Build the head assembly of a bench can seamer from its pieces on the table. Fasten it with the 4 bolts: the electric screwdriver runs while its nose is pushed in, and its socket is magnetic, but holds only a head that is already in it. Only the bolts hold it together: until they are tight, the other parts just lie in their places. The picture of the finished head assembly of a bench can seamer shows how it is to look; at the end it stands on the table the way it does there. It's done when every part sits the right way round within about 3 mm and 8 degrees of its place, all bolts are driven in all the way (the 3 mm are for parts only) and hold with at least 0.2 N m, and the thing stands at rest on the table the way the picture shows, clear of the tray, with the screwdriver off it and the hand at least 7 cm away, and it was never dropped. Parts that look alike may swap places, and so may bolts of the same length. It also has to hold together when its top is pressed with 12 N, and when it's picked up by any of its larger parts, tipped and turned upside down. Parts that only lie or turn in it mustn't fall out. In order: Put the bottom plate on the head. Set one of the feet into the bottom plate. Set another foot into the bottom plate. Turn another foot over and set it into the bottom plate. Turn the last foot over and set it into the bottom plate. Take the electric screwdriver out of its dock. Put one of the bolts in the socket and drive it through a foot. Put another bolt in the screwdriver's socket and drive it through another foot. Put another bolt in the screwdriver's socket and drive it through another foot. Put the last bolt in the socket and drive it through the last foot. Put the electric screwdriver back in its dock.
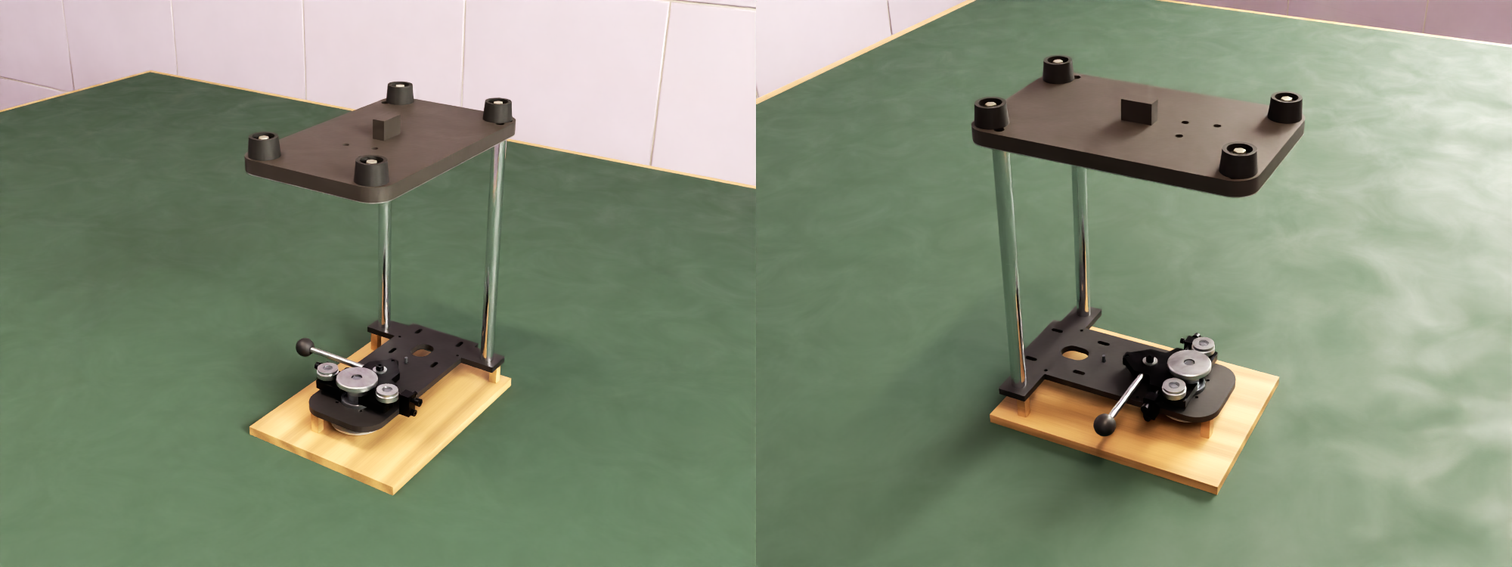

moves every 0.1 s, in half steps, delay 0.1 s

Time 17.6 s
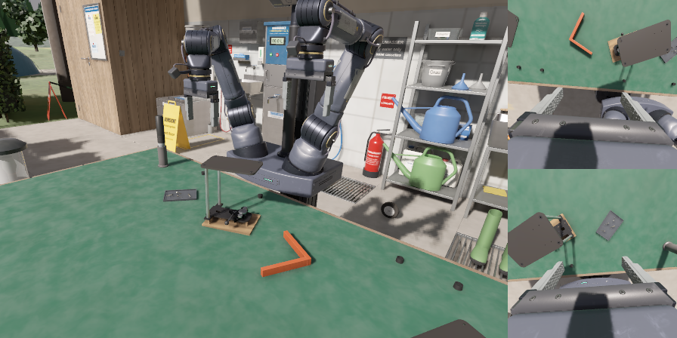C522 R462558485500600500424500566110e463496563 L537540444500600500425500566110e587493503

R500498502 L500498502
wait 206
R501492504 L501490504e500492500
R501478504e500478500 L501478504e500478500
R500462502e500464500 L501462504e500462500
R500452502e500452498 L500452502e500452498
R500442502e500442498 L500442502e500442498
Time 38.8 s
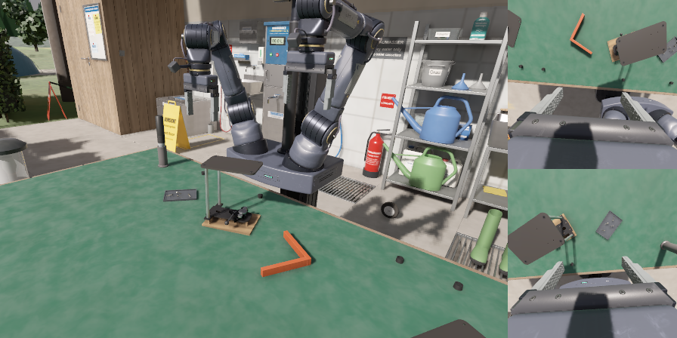C522 R462553485500600500425500566110e463492563 L537535444500600500425500566110e587489503

R500436502e498434500 L500436502e500432498
R500430502e498424498 L500430502e500424500
R500428502e496416499 L498428502e500414500
R500430502e493410497 L499430504e502408502
R498438502e489410498 L499434504e504406501
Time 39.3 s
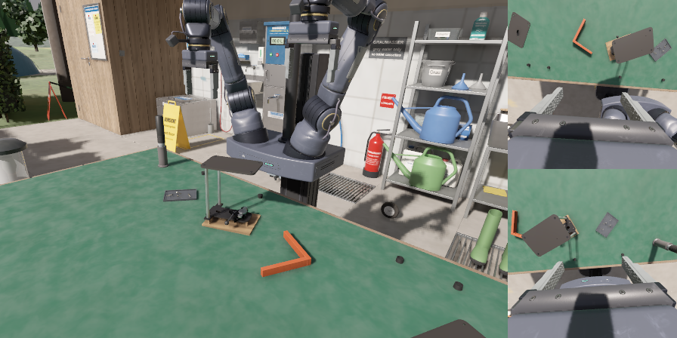C522 R462537485500600500424500566110e464479563 L537520444500600500425500566110e587476503

R498446502e487410497 L499436504e507406503
R500458502e487416497 L501446504e509414502
R500470502e487428497 L501462504e510426500
R500486502e487446497 L501482504e512446498
Re489466498 Le509466496
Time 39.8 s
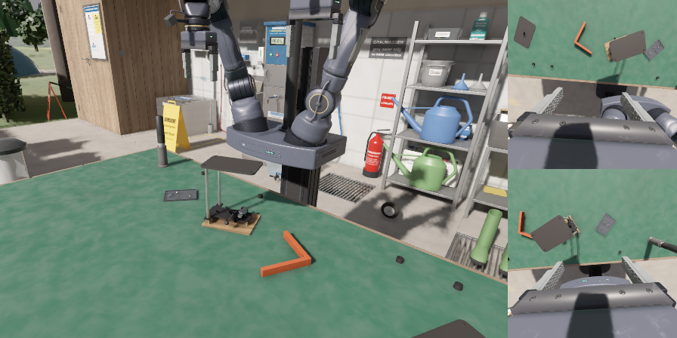C522 R462524485500600500425500566110e464466563 L537506444500600500425500566110e586463503

hold
hold
hold
hold
hold
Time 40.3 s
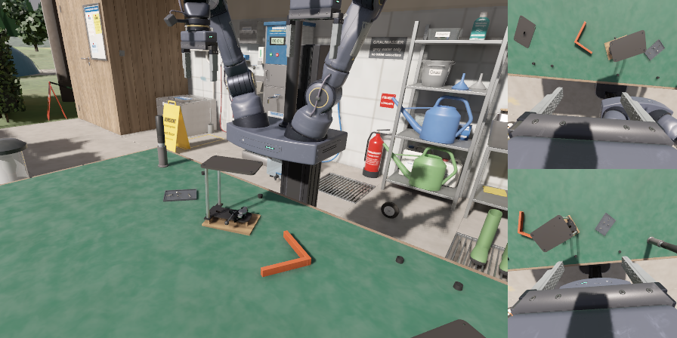C522 R462525485500600500425500566110e463462563 L537506444500600501425500566110e588459502

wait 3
B500501500
B500508500
B500520500
B501535500
B501547500
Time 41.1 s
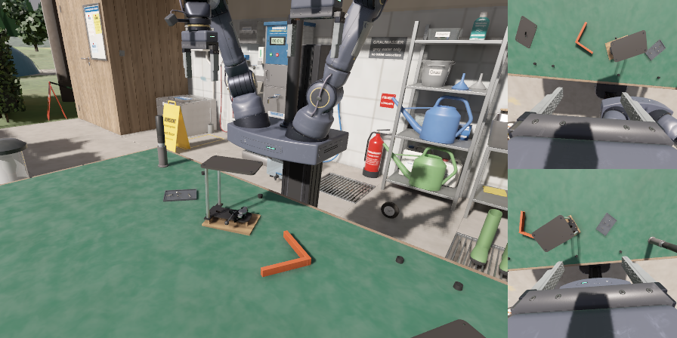C522 R463524484500600500425500566110e466462560 L538506444500600500425500566110e590459500

B501557499
B501562499
B501564500
B501560500
L499498504 B501554500
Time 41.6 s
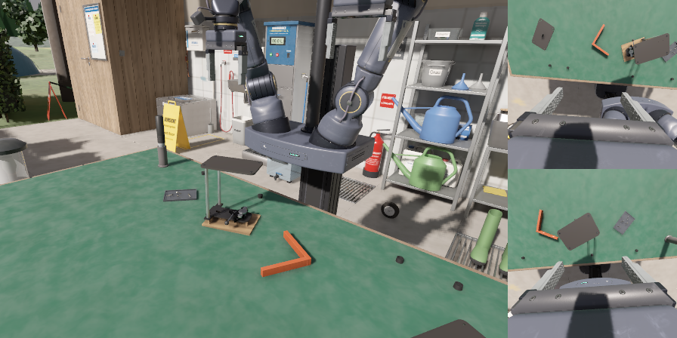C522 R486524463500600500425500566110e487462541 L561506423500600501425500566110e611459481

B501541500
B500529500
B500515500
hold
hold
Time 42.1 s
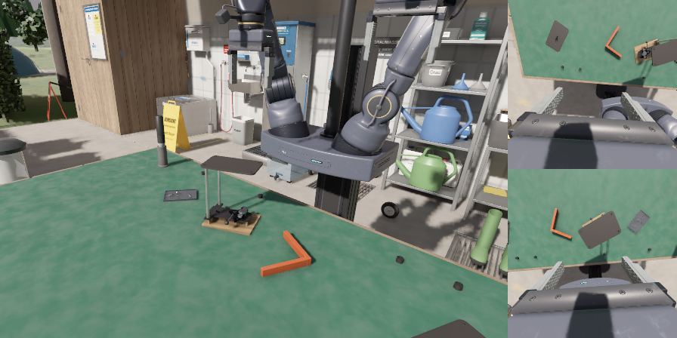C522 R500524450500600500425499566110e501462529 L575507409500600501425499566110e625459468

hold
hold
hold
hold
hold
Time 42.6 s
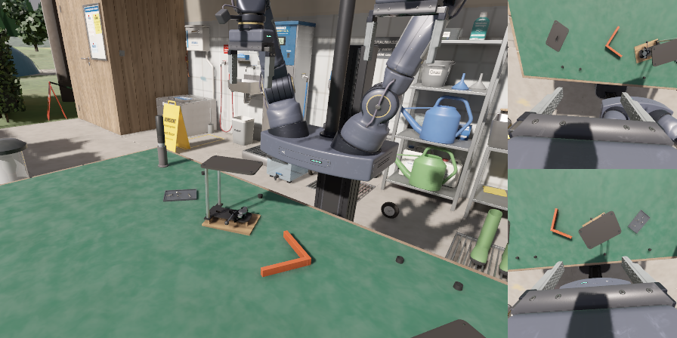C522 R500524450500600500425500566110e501462528 L575507410500600501425500566110e625459468

hold
hold
hold
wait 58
R492498510 L503510495500492500460
R477498525 L509532482500476500460
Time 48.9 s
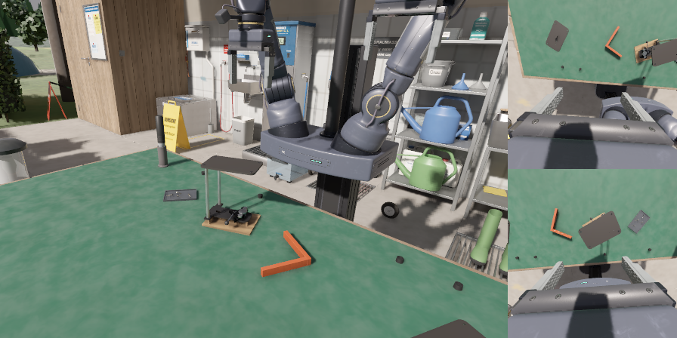C522 R500524450500600500425500566110e501462528 L575507410500600501425500566110e625459468

R456498542 L513554465500458500460
R440498555 L517572454500444500460
R429498562 L519582445498434500460
R424500567 L523588442498430500460
R424500569 L522586440498432500460
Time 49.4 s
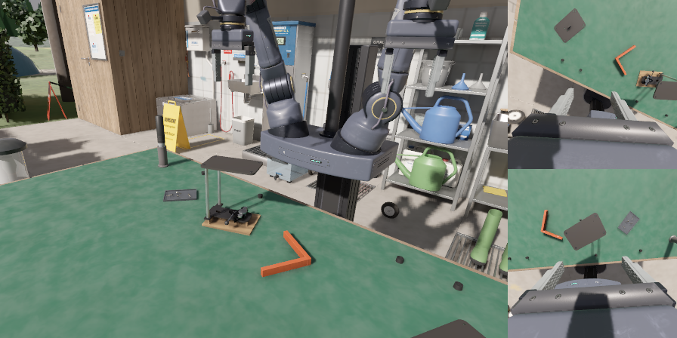C522 R486524462500600500425500566110e498460538 L579524398500600501403500526069e608455471

R426500568 L522588438498432500500
R428500566 L522590436498430500500
R433500561 L520592441498432500500
R442498553 L520592441498432500500
R456498542 L520590441498430500500e433556424
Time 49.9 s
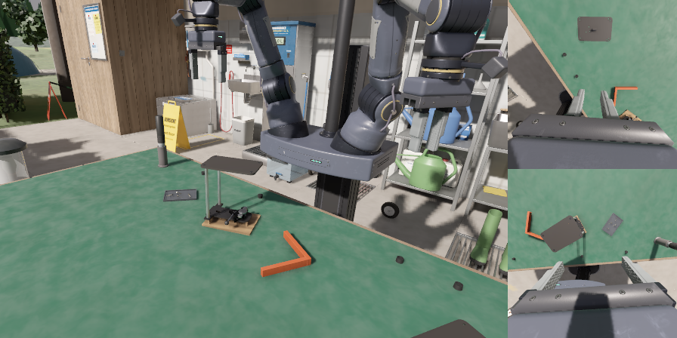C522 R469525477500600500425500566110e496460550 L583545384500600501404500472030e585461458

R471500526 L518588441498432500500
R486500513 L518586441498432500500
R499498504 L518586441498432500500
L518586441498432500500
L518588441498430502500
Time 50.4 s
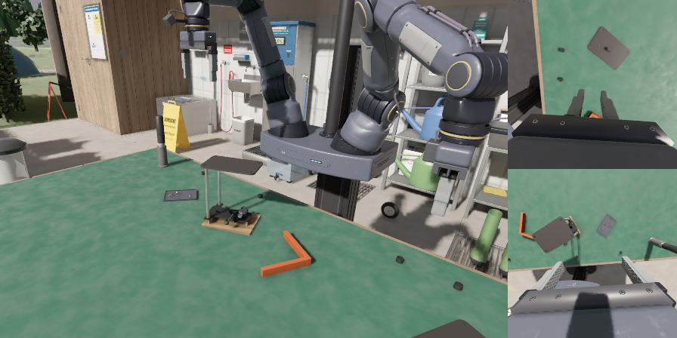C522 R462525483500600500425500566110e496460553 L588568369501600501438501422030e572477438

L515590446498432502500
L516592448498432500500
L515594446498430500500e493598438
L516594448498432500500
L513592452498436500500
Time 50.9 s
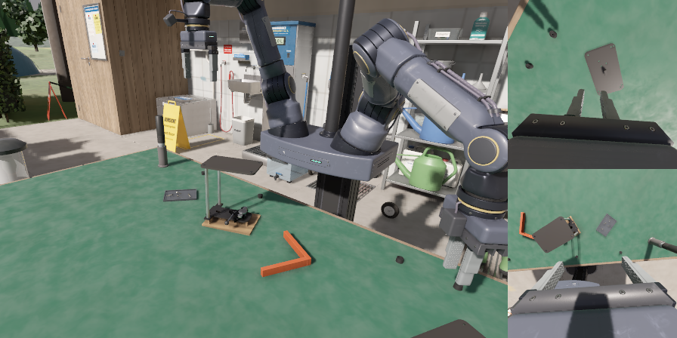C522 R462525483500600500425500566110e496460553 L594595353500600501501501400030e569500420

L510584461498446500500
L506566472498464500500
L503546483498480500500
hold
L498502500
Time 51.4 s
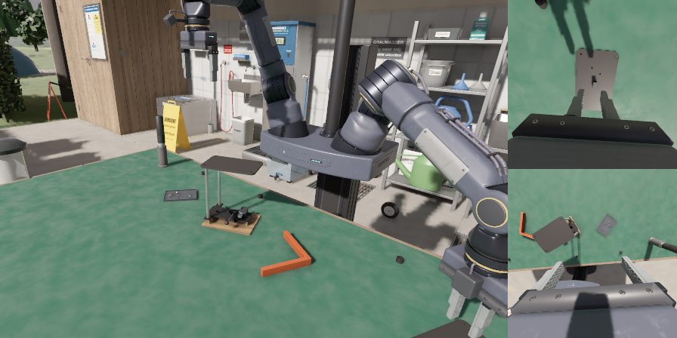C522 R462525483500600500425500566110e496459553 L596613345501600501535500406030e573519411

hold
hold
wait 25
L502506500
L505526495
L507544493
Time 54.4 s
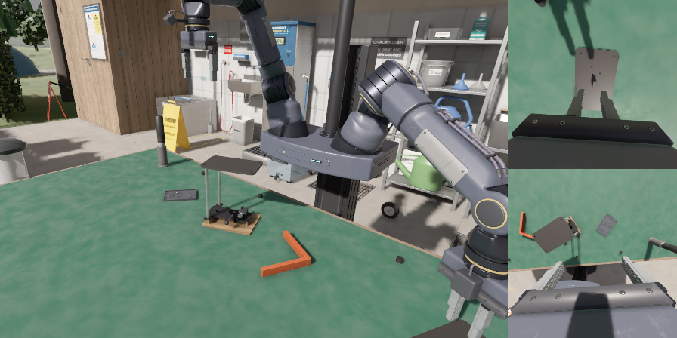C522 R462525483500600500425500566110e496459553 L596613345500600500535500406030e573520411

L504546497
L502542502
L501534504
L501526504e500526498
Re497502496 L500512502
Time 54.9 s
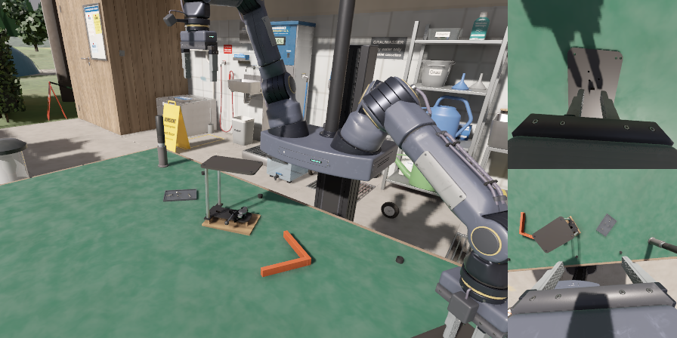C522 R462525483500600500425500566110e496459553 L597624344501600501535500406030e575528408

hold
hold
L501502504500500500470
hold
hold
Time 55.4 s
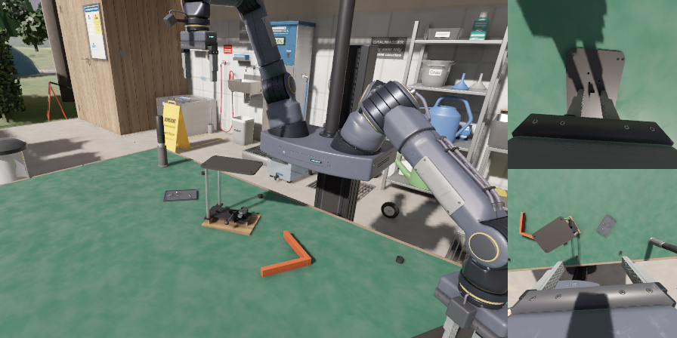C522 R462525483500600500425500566110e496460553 L597626344500600500535500406030e575529408

hold
hold
hold
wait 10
L496490503
L487466505500502500500
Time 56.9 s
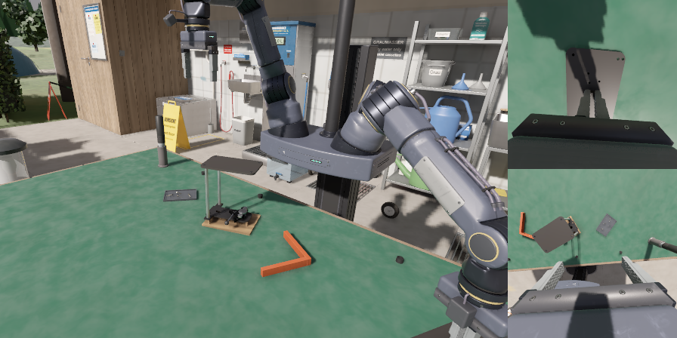C522 R462525483500600500425500566110e496460553 L597626344501600500535500406008e575529408

L471440510498504500500
L449424521498508500500e457446527
L429428531500512500500
L415436534500514500500
L408444537500514500500
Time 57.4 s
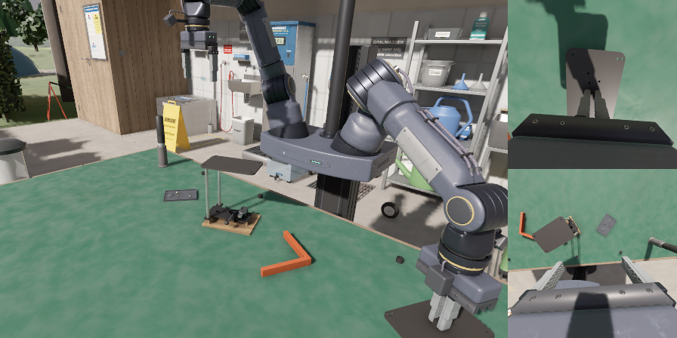C522 R462525483500600500425500566110e496460553 L584612348500600500529500404008e567519414

L406454540500514500500
L402458541500514500500
L401462537502512500500e450482545
L397464538502514500500
L398466541500514500500
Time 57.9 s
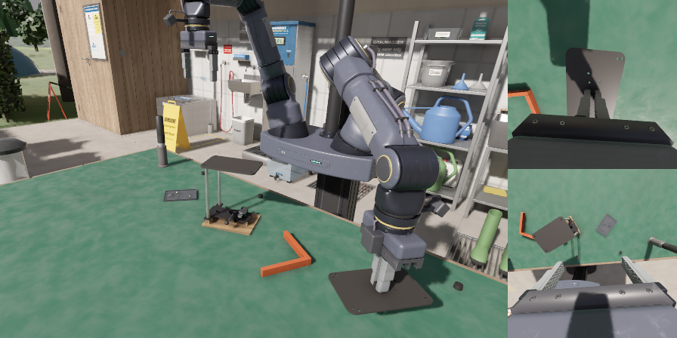C522 R462525483500600500425500566110e496460553 L559601357500600500517500401008e553508426

L398466550500514502500
L405466556500514502500
L408466560500514500500e459482559
L411464563500514500500
L414464567500514500500
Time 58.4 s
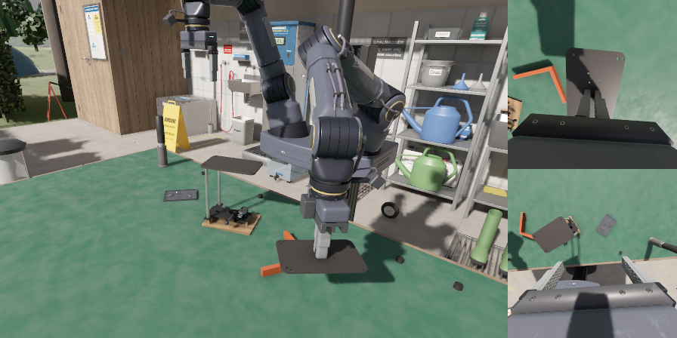C522 R462525483500600500425500566110e496460553 L534593371500600500505500400008e543503440

L417462570500514500500
L421462571500514500500
L426464577500512502500e478484564
L431466580500512502500
L434464585500514500500
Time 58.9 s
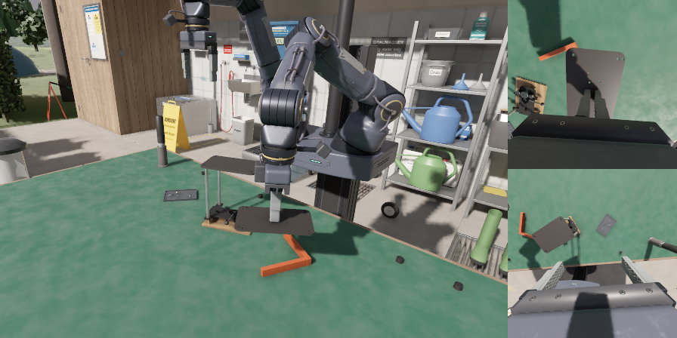C522 R462525483500600500425500566110e496460553 L513585389500600500493500400008e536497456

L438464586500514500500
L439464588500514500500
L438464586500514500500
L439464588500514500500e492494561
L439466590500514500500
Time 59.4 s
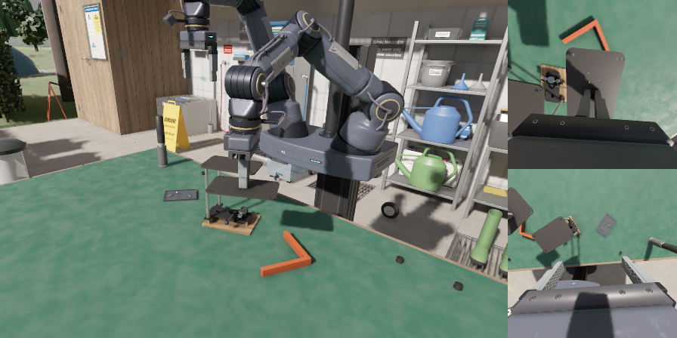C522 R462525483500600500425500566110e496460553 L496577411500600500480500402008e534492474

L441468590500514500500
L446474583500512500500
L458484564500508502500
L474494542
L488496521502502500500
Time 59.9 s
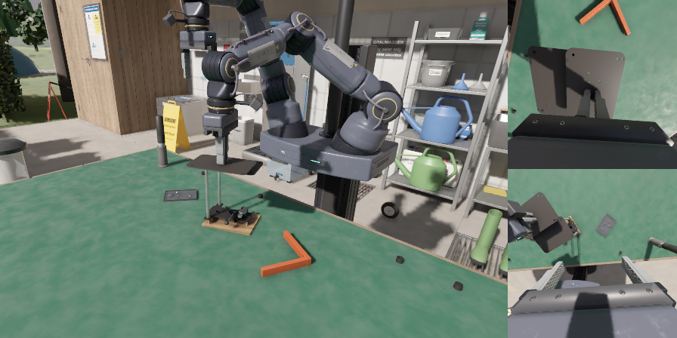C522 R462525483500600500425500566110e496460553 L483571430500600499471499404008e533491487

L497496507500502500500
hold
hold
hold
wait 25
L508498511
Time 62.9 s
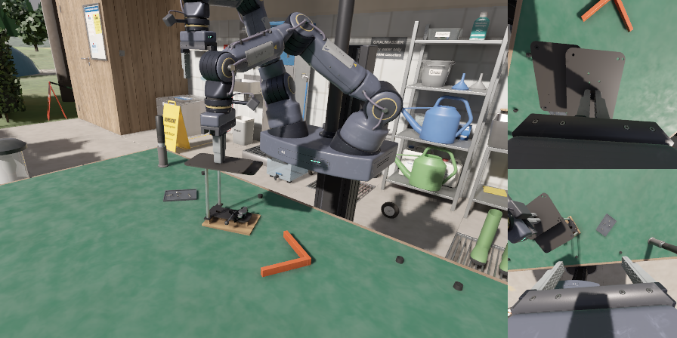C522 R462525483500600500425500566110e496460553 L481571433500600500470500405008e533492488

L519502533
L525506554e510488549
L528510566
L525512562
L521510551
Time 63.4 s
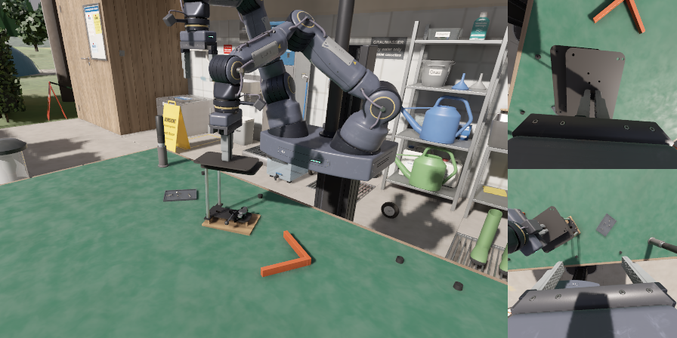C522 R462525483500600500425500566110e496460553 L485573442500600499470499405008e535489498

L517508533
L512510520
L506512509
L503512504
L502508500
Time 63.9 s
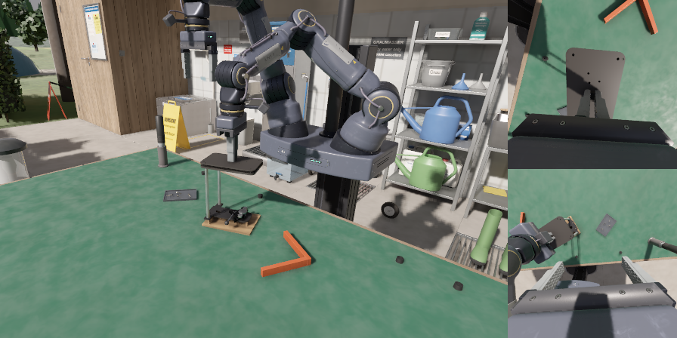C522 R462525483500600500425500566110e496460553 L488577451500600499470499405008e537488504

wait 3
L504498499500500500500
hold
L504498501
L505498503
L503496505
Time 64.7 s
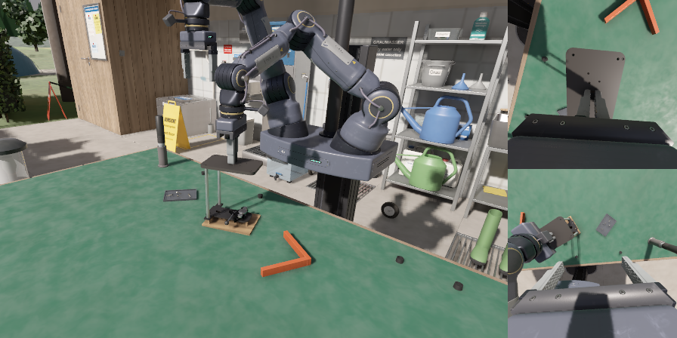C522 R462525483500600500425500566110e496460553 L489578451500600500470500405008e537488503

hold
L501496504
L498496502
hold
L498498500
L500498500
L502498498
